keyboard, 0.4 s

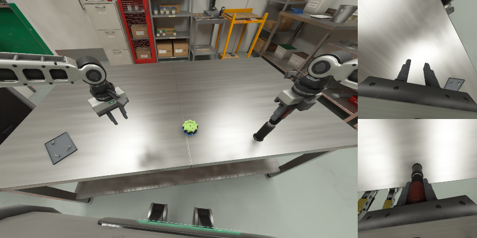R 400 359 314, 1 100 0, 98 -1 21, 30. L -242 375 315, 0 100 0, -71 0 -70, 34. Base. Head 5 50. Camera 522, 0 77 64, 100 0 0

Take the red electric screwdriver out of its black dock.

R> d1 r28 x10 L> a32 f8 s2 e1
